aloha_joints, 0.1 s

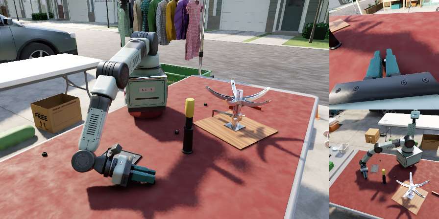R joints 116 94 -2 47 72 88 37, -52 -607 29, 95 -20 -25, -21 -98 0, 14. Camera -134 -1239 548, 18 90 -40, 98 -19 1
[2.017, 1.646, -0.032, 0.821, 1.252, 1.539, 0.648, 0.15]

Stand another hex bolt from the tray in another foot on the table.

[2.016, 1.639, -0.032, 0.830, 1.252, 1.539, 0.646, 0.22]
